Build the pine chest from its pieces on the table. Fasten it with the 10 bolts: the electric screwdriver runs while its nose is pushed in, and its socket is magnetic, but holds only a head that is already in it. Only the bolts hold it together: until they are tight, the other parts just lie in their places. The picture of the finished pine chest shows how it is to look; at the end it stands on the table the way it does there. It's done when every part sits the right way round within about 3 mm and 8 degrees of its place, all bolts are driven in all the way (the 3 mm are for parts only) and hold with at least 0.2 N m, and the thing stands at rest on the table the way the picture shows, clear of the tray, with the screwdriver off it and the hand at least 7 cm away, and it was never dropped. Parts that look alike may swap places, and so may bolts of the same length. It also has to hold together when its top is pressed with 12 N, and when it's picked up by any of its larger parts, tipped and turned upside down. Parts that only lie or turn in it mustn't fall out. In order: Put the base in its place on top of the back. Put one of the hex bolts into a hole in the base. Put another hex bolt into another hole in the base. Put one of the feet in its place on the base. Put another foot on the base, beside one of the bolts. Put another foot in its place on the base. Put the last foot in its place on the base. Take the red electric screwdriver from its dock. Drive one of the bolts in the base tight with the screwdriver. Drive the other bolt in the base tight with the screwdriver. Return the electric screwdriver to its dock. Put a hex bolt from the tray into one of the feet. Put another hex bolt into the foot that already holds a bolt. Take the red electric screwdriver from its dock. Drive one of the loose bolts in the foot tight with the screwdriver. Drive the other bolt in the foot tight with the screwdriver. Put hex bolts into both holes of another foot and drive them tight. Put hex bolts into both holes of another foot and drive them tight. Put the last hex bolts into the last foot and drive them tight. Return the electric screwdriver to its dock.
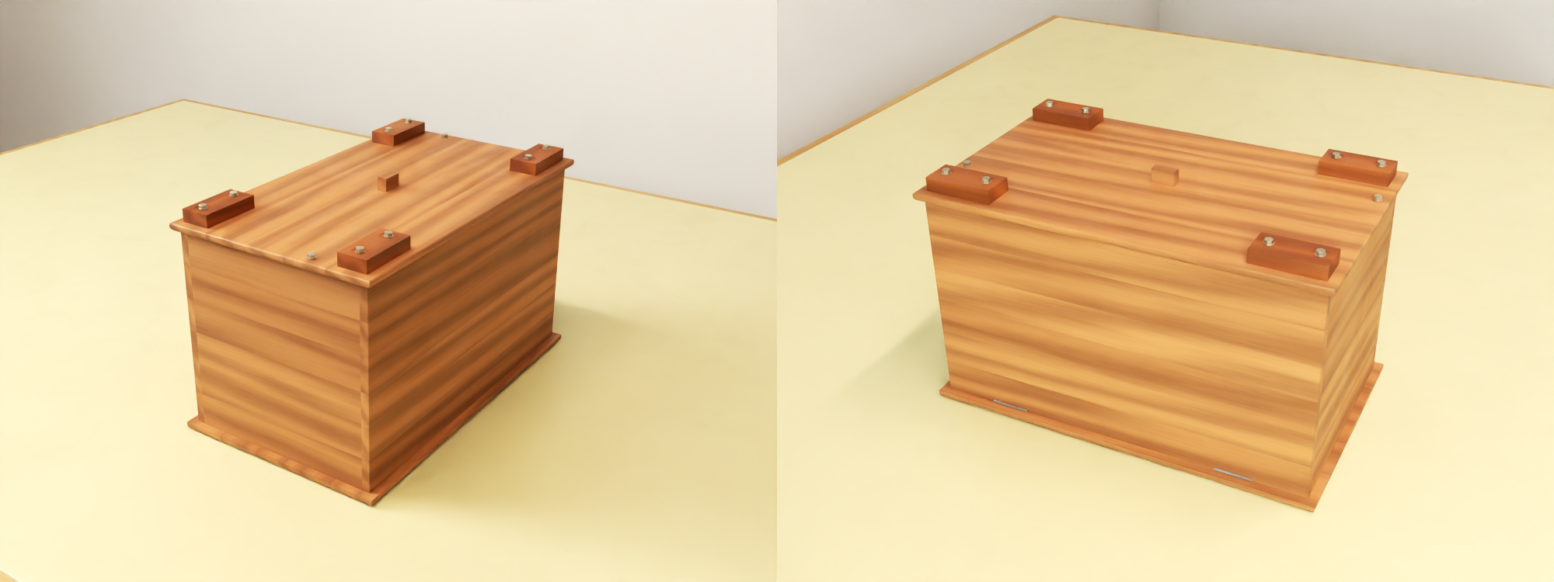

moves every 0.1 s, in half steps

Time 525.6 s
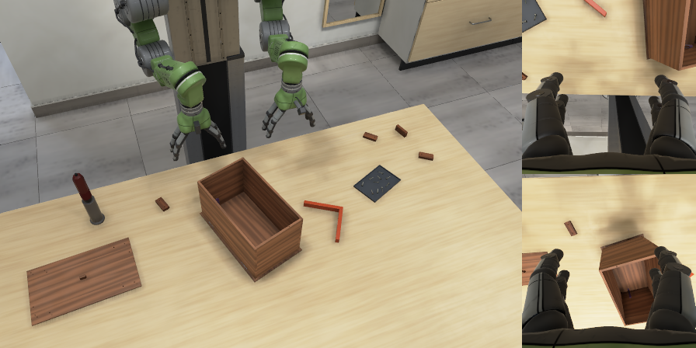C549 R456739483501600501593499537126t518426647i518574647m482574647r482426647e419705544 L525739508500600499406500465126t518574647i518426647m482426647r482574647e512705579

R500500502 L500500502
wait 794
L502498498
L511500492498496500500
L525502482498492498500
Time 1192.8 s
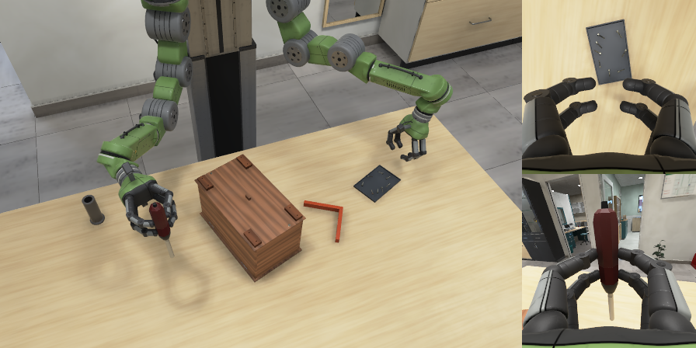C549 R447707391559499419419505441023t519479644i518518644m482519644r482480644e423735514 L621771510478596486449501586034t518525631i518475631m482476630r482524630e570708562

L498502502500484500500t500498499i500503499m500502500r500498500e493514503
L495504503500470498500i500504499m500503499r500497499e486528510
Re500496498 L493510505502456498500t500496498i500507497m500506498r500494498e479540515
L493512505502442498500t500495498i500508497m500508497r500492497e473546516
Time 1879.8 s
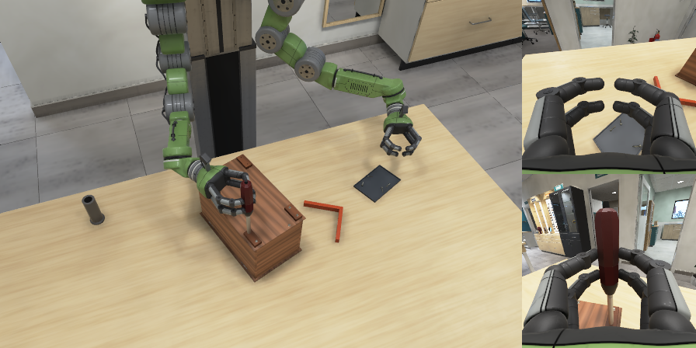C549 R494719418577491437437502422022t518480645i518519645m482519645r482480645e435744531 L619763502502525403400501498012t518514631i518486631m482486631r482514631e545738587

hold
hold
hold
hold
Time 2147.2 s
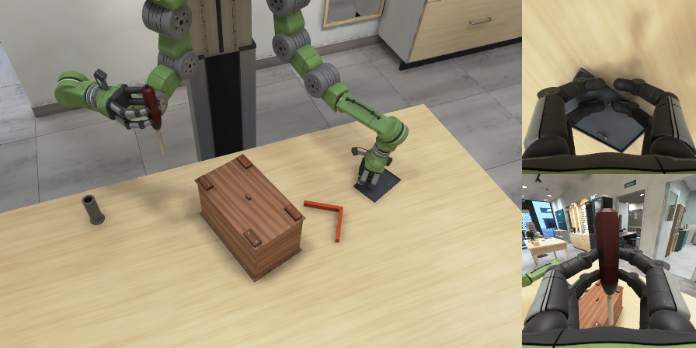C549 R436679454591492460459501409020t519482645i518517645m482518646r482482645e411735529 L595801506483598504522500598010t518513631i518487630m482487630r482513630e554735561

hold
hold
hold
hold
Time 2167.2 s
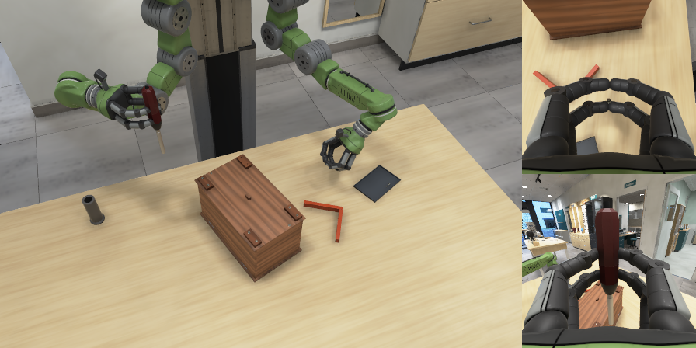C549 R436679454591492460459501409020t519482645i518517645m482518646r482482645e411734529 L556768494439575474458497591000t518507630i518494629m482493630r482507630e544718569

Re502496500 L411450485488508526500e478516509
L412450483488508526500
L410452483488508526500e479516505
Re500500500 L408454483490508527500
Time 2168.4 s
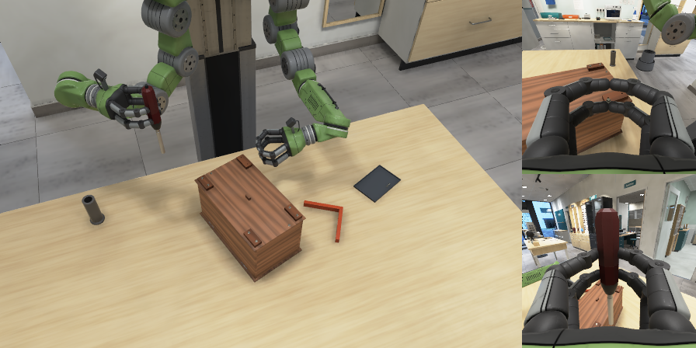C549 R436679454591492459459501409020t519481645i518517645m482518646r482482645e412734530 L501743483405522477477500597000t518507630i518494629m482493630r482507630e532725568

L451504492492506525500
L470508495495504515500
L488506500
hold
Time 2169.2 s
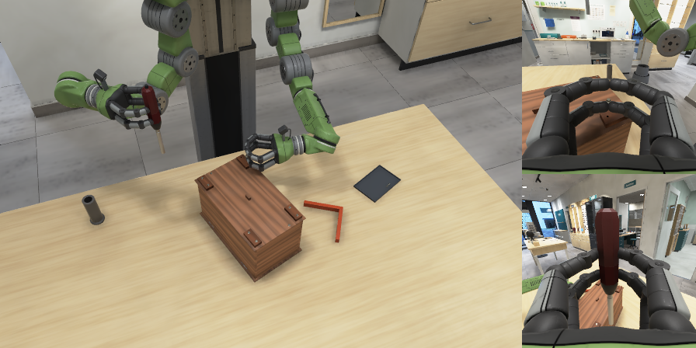C549 R436679454591492459459501409020t519482645i518517645m482518646r482482645e412734530 L491744481402506481481501598000t518507630i518494629m482493630r482506630e531728566

hold
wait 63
L502502502
L504512503
L504520503
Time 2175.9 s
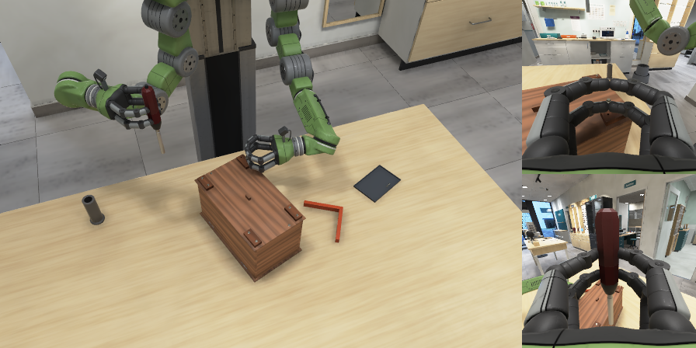C549 R436679454591492459459501409020t519482645i518517645m482518646r482482645e412734530 L492746480402506481481501598000t518507630i518494629m482493630r482506630e531728565

L504516503
hold
hold
hold
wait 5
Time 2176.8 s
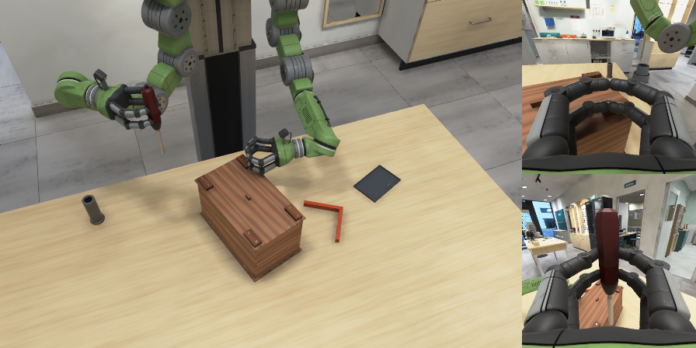C549 R436679454591492459459501409020t519482645i518517645m482518646r482482645e412734530 L492748480402506481481501598000t518507630i518494629m482493630r482506630e531729565

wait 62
L501496504502500500500
hold
hold
hold
hold
hold
hold
Le500510498
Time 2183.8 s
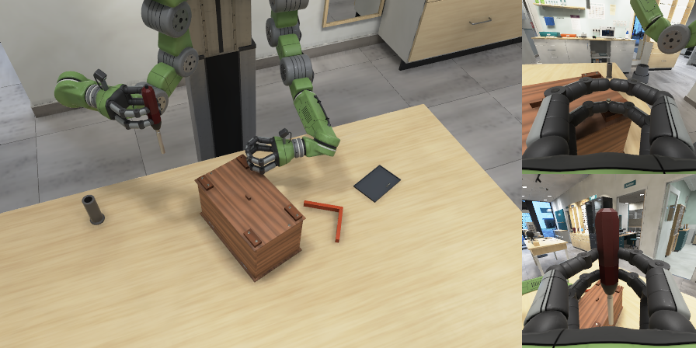C549 R436679454591492459459501409020t519482645i518517645m482518646r482482645e412734530 L492747481402507481481500598000t518507630i518494629m482493630r482506630e531728565

hold
hold
hold
hold
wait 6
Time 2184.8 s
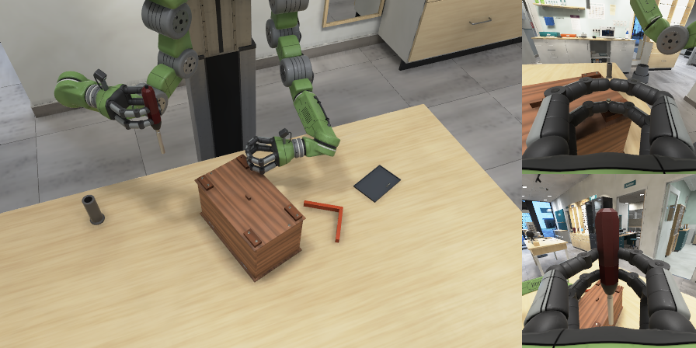C549 R436679454591492459459501409020t519482645i518517645m482518646r482482645e411735529 L492747481402507481481500598000t518507630i518494629m482493630r482506630e531730565

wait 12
L502498502500500502500
L502500502498500502500
L502500502496500501500
hold
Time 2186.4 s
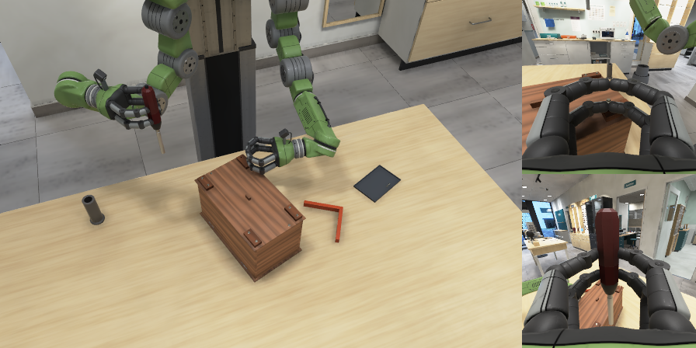C549 R436679454591492459459501409020t519482645i518517645m482518646r482482645e411735529 L492747480402505481481501598000t518507630i518494629m482493630r482506630e531730565

hold
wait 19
L501498504502500502500
L501498504504500503500
hold
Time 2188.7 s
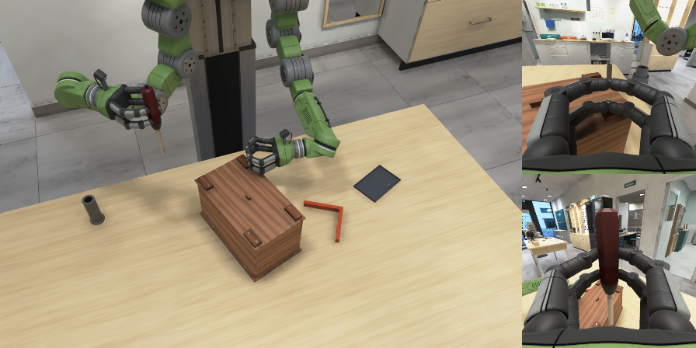C549 R436679454591492459459501409020t519482645i518517645m482518646r482482645e411735529 L492747481402505481481499598000t518507630i518494629m482493630r482506630e531730565

hold
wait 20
L502498502496500499500
hold
hold
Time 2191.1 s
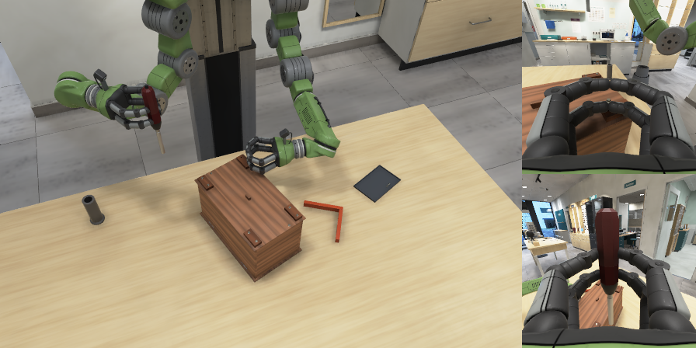C549 R436679454591492459459501409020t519482645i518517645m482518646r482482645e411735529 L492747480402505481481501598000t518507630i518494629m482493630r482506630e531730565

L499500504498500502500
hold
hold
Le500510500
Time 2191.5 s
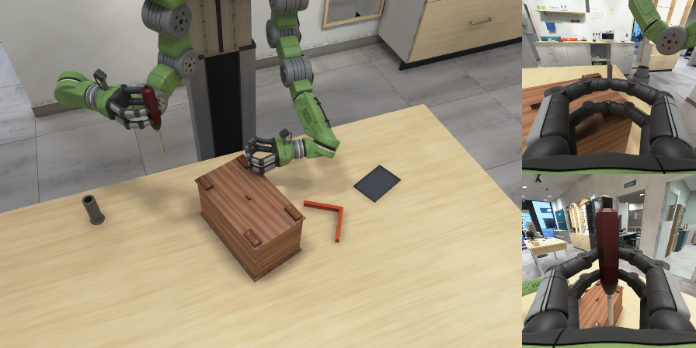C549 R436679454591492459459501409020t519482645i518517645m482518646r482482645e411735529 L492747481402504481481502598000t518507630i518494629m482493630r482506630e531730565

hold
hold
L502496502
hold
hold
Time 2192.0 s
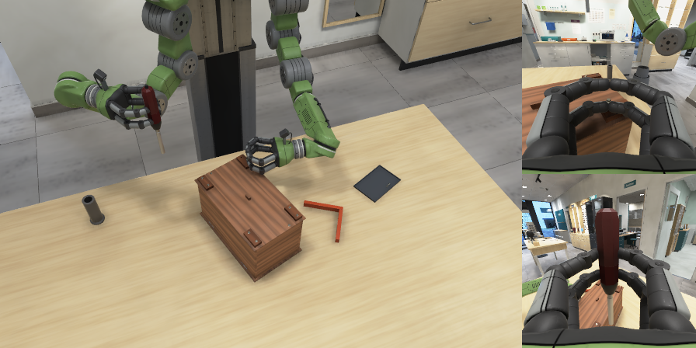C549 R436679454591492460459501409020t519482645i518517645m482518646r482482645e411735529 L492747481402504481481502598000t518507630i518494629m482493630r482506630e531731565

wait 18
L501498504500500498500
L501498504501500496500
hold
hold
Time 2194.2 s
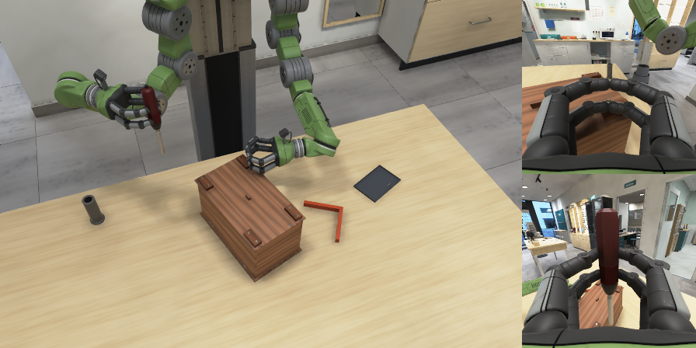C549 R436679454591492460459501409020t519482645i518517645m482518646r482482645e411735529 L492747481402506481481502598000t518507630i518494629m482493630r482506630e531731566

hold
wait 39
L502500502
L502504502
L501504504
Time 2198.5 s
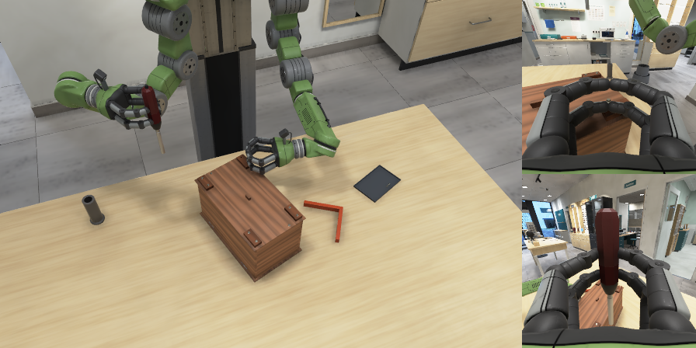C549 R436679454591492460459501409020t519482645i518517645m482518646r482482645e411735529 L492748481402506481481502598000t518507630i518494629m482493630r482506630e531731565

hold
hold
hold
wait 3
Le500510500
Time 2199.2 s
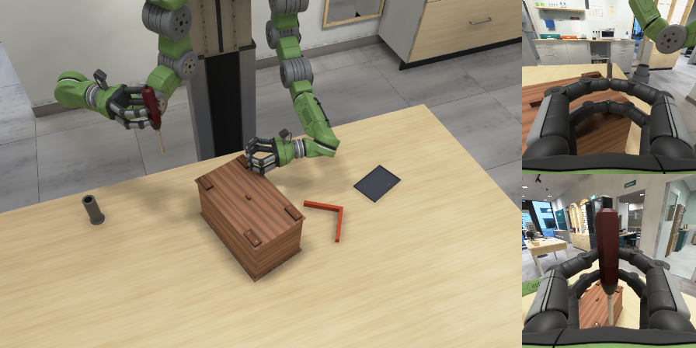C549 R436679454591492460459501409020t519482645i518517645m482518646r482482645e411735529 L492748481402506481481502598000t518507630i518494629m482493630r482506630e531731566

hold
hold
L500498502500500500500
hold
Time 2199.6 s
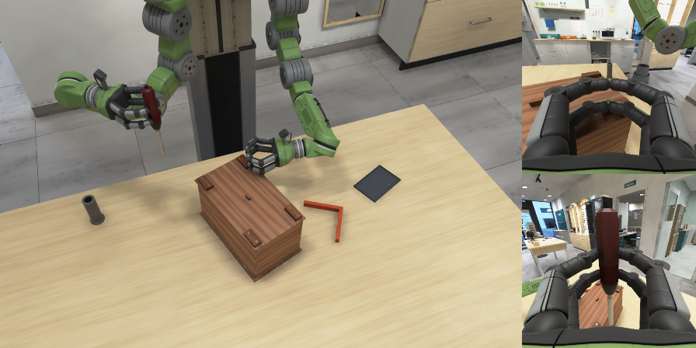C549 R436679454591492460459501409020t519482645i518517645m482518646r482482645e411736528 L492748481402506481481501598000t518507630i518494629m482493630r482506630e531733566

hold
hold
hold
hold
hold
hold
hold
hold
hold
hold
hold
hold
hold
hold
hold
Rm500466482
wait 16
L502496502
L501494504
L501494504
hold
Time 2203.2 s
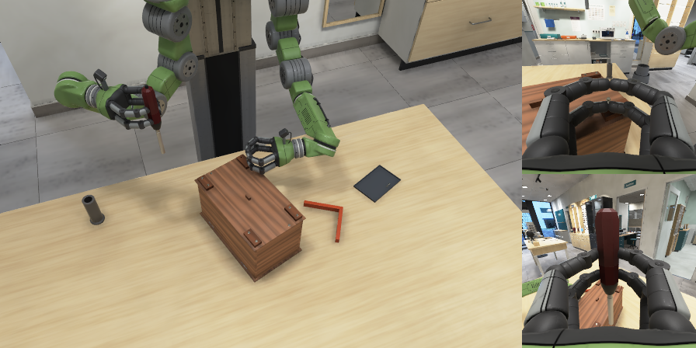C549 R436679454591492460459501409020t519482645i518517645m482518646r482482645e411736528 L492748481402506481481501598000t518507630i518494629m482493630r482506630e531733566

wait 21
L502498502
L502500500
hold
hold
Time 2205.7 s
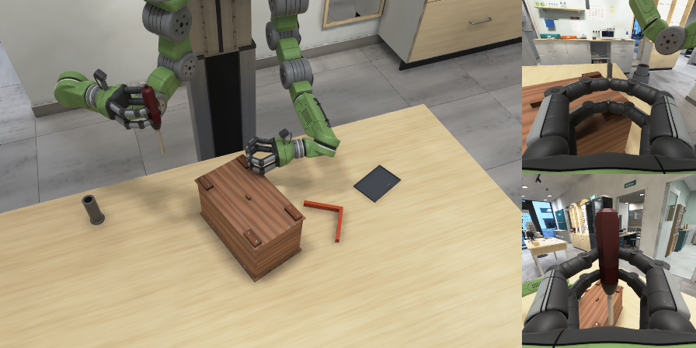C549 R436679454591492460459501409020t519482645i518517645m482518646r482482645e411736528 L492748481402506481481501598000t518507630i518494629m482493630r482506630e531733565

hold
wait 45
L501500504
L501502504
L502504502
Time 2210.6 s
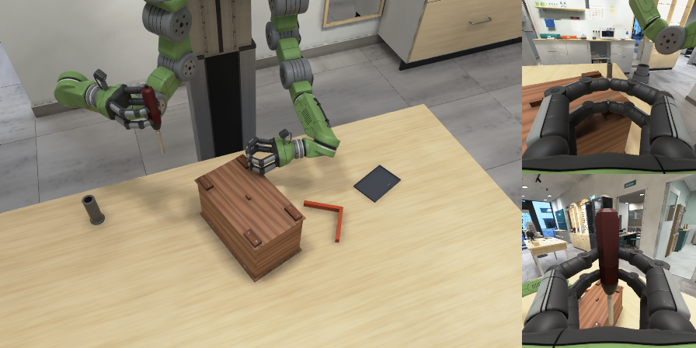C549 R436679454591492460459501409020t519482645i518517645m482518646r482482645e411736528 L492748481402506481481501598000t518507630i518494629m482493630r482506630e531733566

hold
hold
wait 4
Le500514502
Re500500498
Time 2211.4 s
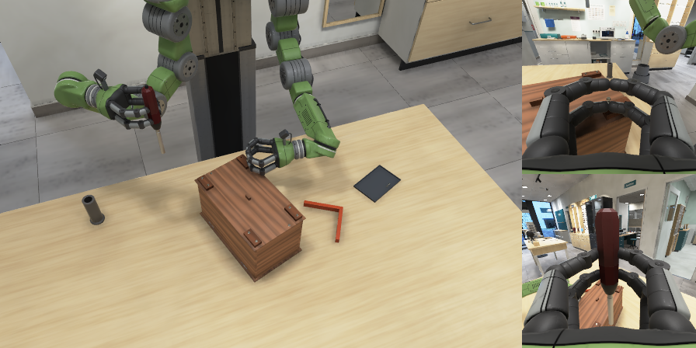C549 R436679454591492460459501409020t519482645i518517645m482518646r482482645e410736528 L492749481402506481481501598000t518507630i518494629m482493630r482507630e531734566

hold
hold
hold
hold
hold
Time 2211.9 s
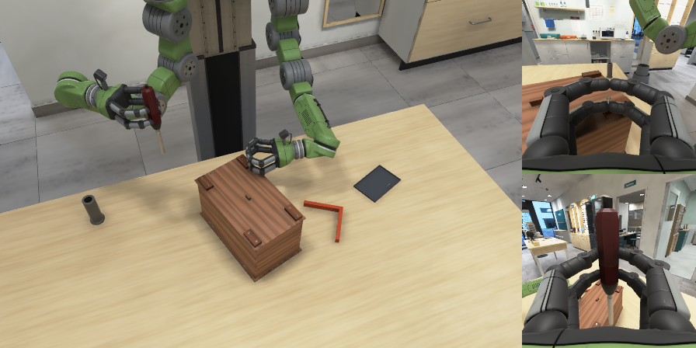C549 R436679454591492460459501409020t519482645i518517645m482518646r482482645e411736528 L492749481402506481481501598000t518507630i518494629m482493630r482507630e531734565

hold
hold
hold
hold
hold
hold
hold
hold
hold
hold
hold
hold
hold
hold
Rm500466481
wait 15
L501496504
L501494504
L502494502
hold
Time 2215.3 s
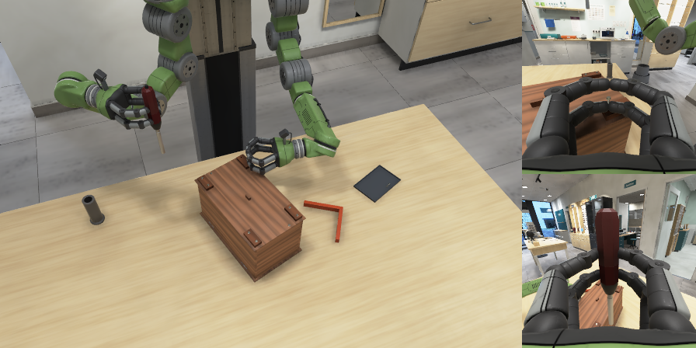C549 R436679454591492460459501409020t519482645i518517645m482518646r482482645e411736528 L492748481402506481481501598000t518507630i518494629m482493630r482507630e531733566

hold
hold
Le500512500
Re500500498
hold
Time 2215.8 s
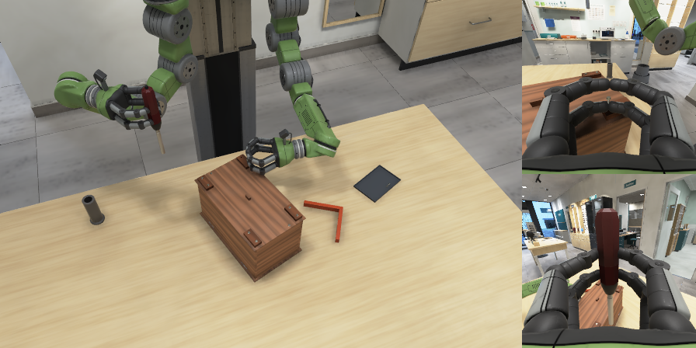C549 R436679454591492460459501409020t519482645i518517645m482518646r482482645e410737528 L492748480402506481481501598000t518507630i518494629m482493630r482507630e531735566

hold
hold
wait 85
L505494505500500498500
L513488506501500496500
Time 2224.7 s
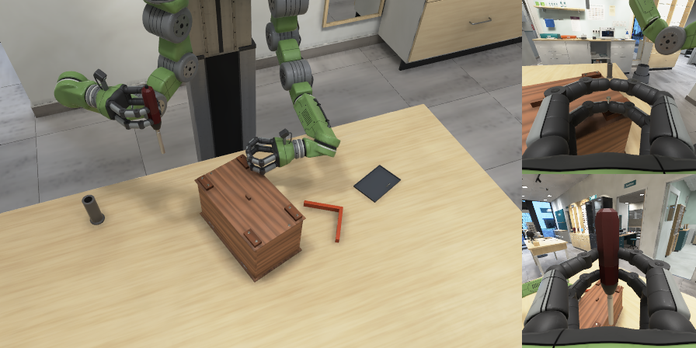C549 R436679454591492460459501409020t519482645i518517645m482518646r482482645e411736528 L492748481402506481481501598000t518507630i518494629m482493630r482507630e531734566

L529486509502498488500
L546490514504496478500
L568502517507496469500
L584514520508496463500
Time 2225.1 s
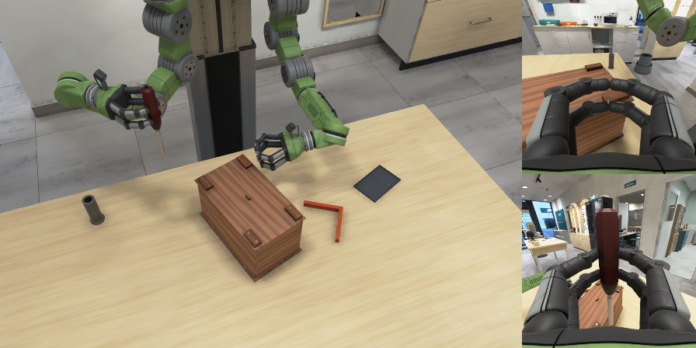C549 R436679454591492460459501409020t519482645i518517645m482518646r482482645e411736528 L502747483404521479479501598000t518507630i518494629m482493630r482507630e533731568

L592520521508496463500
L596526522510496465500
L596530520509496467500
L596534522507496469500
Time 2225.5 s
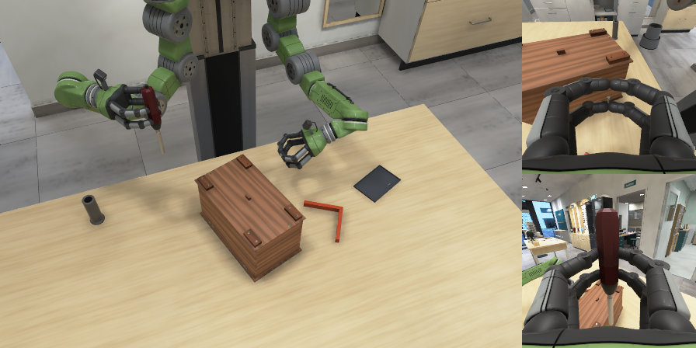C549 R436679454591492460459501409020t519482645i518517645m482518646r482482645e411736528 L519752486412542478476501597000t518507630i518494629m482493630r482507630e538728567

L595534524507496471500
L595534524509498471500
L594534521508498473500
L594534519508498473500e528502488
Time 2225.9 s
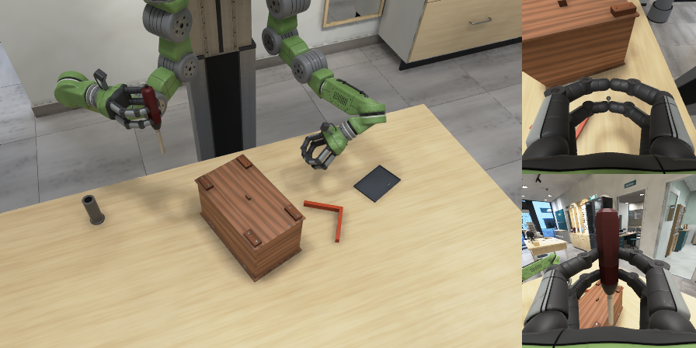C549 R436679454591492460459501409020t519481645i518517645m482518646r482482645e411736528 L539760490423560479474501597000t518507630i518494629m482493630r482507630e543725566

Re500498498 L594536521508496473500
L591536523508496473500
L589536523506498473500
L588542522507498471500
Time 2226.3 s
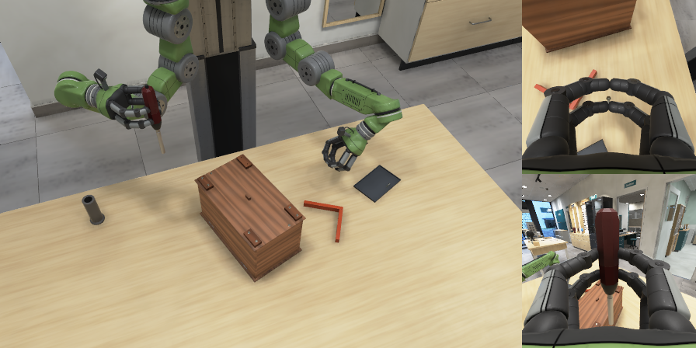C549 R436679454591492460459501409020t519482645i518517645m482518646r482482645e411736528 L561769494438576481471500596000t518507630i518494629m482493630r482507630e549726564

L588542520509496471500
L588544520509496471500
L588546518509496469500
L586548518511496467500
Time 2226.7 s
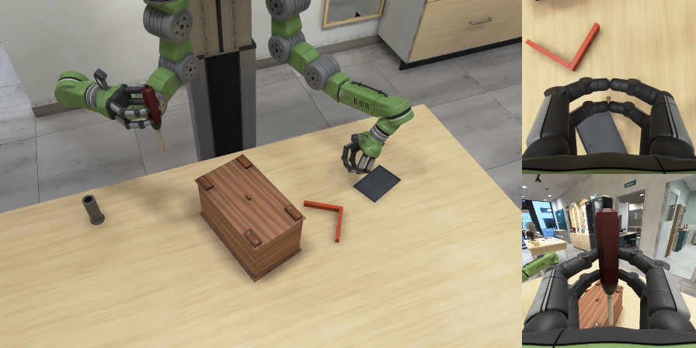C549 R436679454591492459459501409020t519482645i518517645m482518646r482482645e411736528 L577777498452586484469500595000t518507630i518494629m482493630r482507630e554730563

L582552518512496465500
L574554516512496463500
L561554514509496467500
L547550512508496475500
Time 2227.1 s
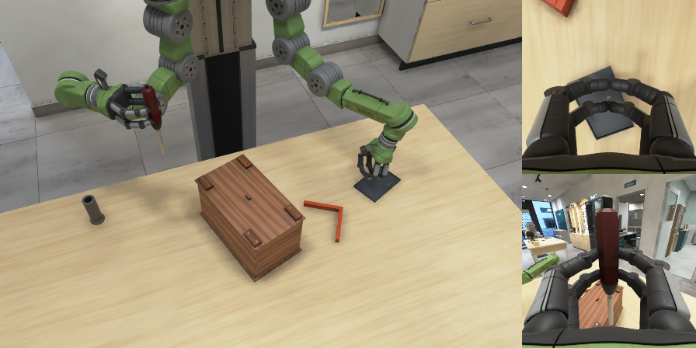C549 R436679454591492460459501409020t519482645i518517645m482518646r482482645e411736528 L595790501476597492466500594000t518507630i518494629m482493630r482506630e556735561

L529538509505498485500
L515526507502498490500m500502499
L505514505
hold
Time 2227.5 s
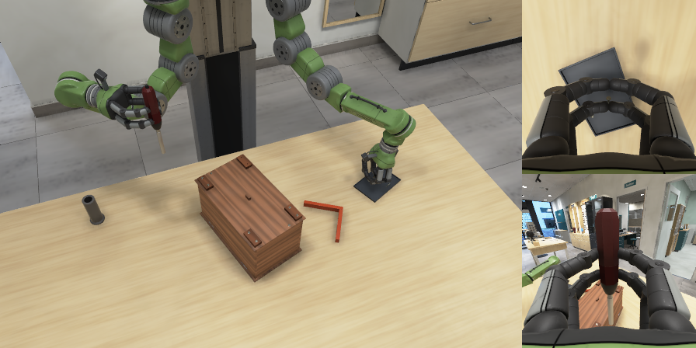C549 R436679454591492460459501409020t519482645i518517645m482518646r482482645e411736528 L600796503483598494464500593000t518507630i518494629m482493630r482506630e556738561

hold
hold
hold
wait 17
L500500502
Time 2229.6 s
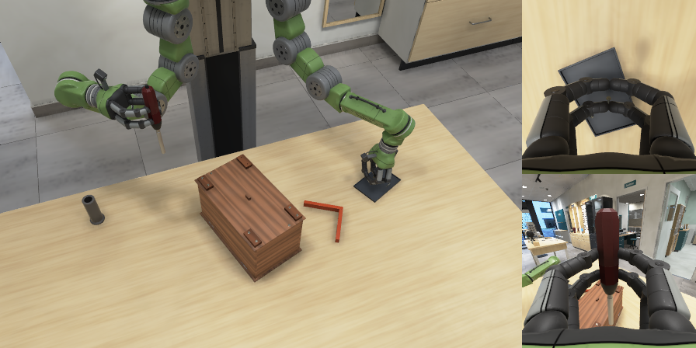C549 R436679454591492460459501409020t519481645i518517645m482518646r482482645e411736528 L600796502483598494464500593000t518507630i518494629m482493630r482506630e556738561

L500502502
L500508502
L498514502
L498516502
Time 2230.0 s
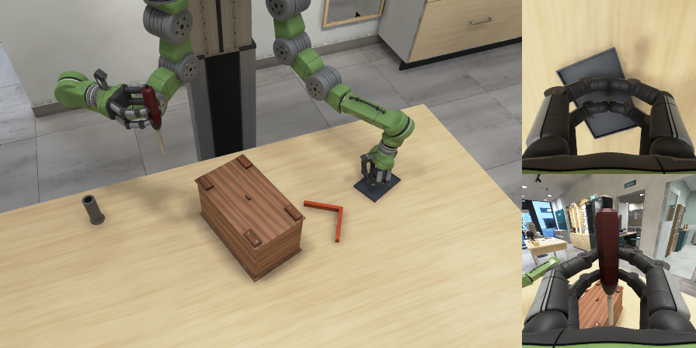C549 R436679454591492460459501409020t519482645i518517645m482518646r482482645e411736528 L600798502483598494464500593000t518507630i518494629m482493630r482506630e556739561

L498516502
L500514502
L500510502
L500504502
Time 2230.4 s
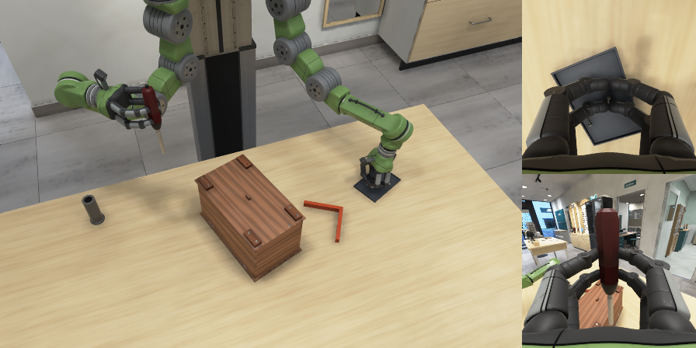C549 R436679454591492460459501409020t519482645i518517645m482518646r482482645e411736528 L600801502483598493464500593000t518507630i518494629m482493630r482506630e556740561

hold
hold
hold
hold
Le500482498
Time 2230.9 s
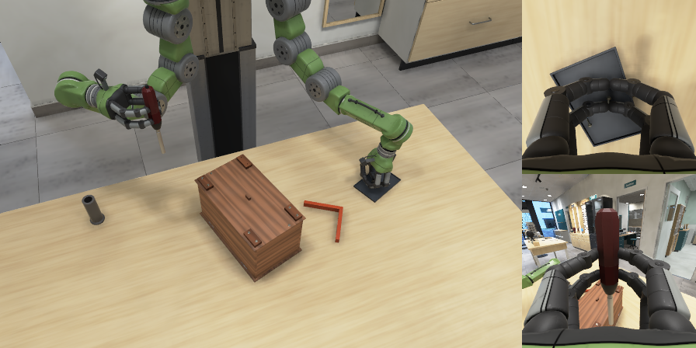C549 R436679454591492460459501409020t519482645i518517645m482518646r482482645e411736528 L600801502483598493464500593000t518507630i518494629m482493630r482506630e556740561

Re500500498
Le500490498
hold
Lt500500499i500501499m500501499r500499499
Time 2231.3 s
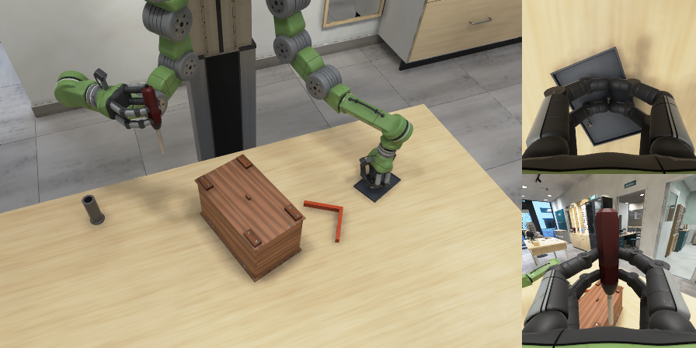C549 R436679454591492459459501409020t519482645i518517645m482518646r482482645e411735528 L600801502483598494464500593000t518507630i518494629m482493630r482506630e556738561

Lt500503500i500497500m500498500r500503500
Lt500505501i500494501m500494501r500506501
Lt500505501i500494501r500506501
hold
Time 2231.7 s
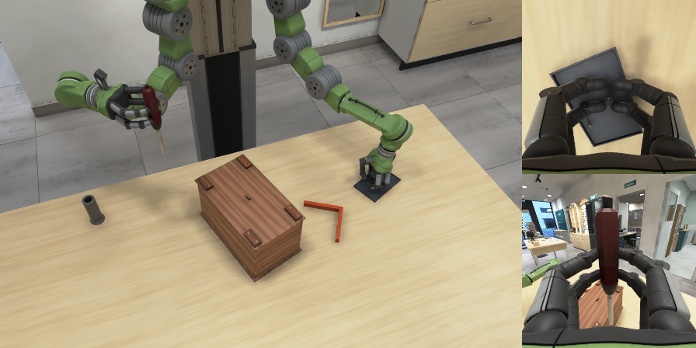C549 R436679454591492460459501409020t519481645i518517645m482518646r482482645e411735528 L600801502483598494464500593008t518512631i518488630m482488630r482512630e556738561

hold
Lm500499500
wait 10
L500490502
L500480502
